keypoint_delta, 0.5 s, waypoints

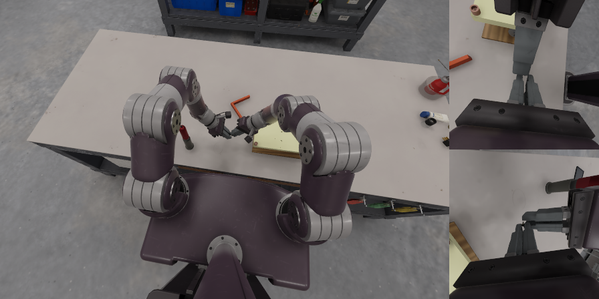R 49 810 440, -58 81 8, -80 -59 12, 5. L 19 825 434, 57 82 -10, -16 -1 -99, 9. Base. Camera 937, 0 92 40, 100 0 0

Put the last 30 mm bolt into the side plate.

R537458542546520494550534493 L435398509474519510487508515 B500500500
